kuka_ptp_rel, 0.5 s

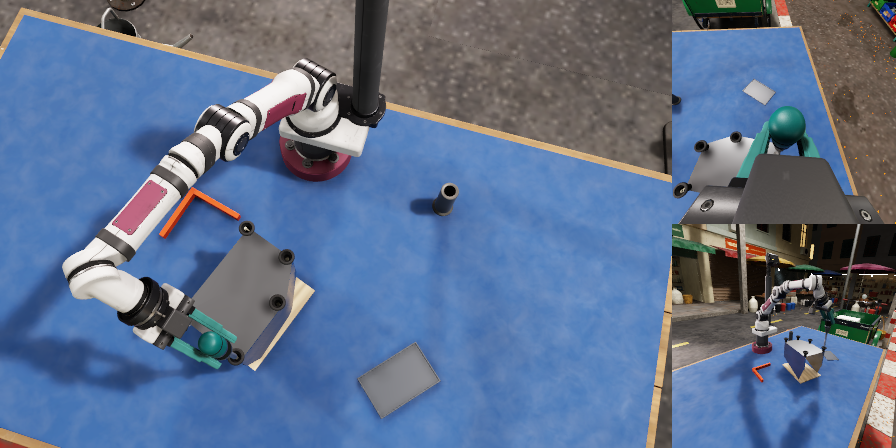R joints 15 44 38 0 120 -128, 523 19 363, 15 63 -76, 97 -23 0, 34. Camera 560 228 1307, -29 -10 -95, -29 96 -1

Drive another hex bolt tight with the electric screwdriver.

PTP_REL {A1 0.02, A2 -1.13, A3 5.04, A4 2.21, A5 -4.43, A6 -0.12}
GRIP(24.1)
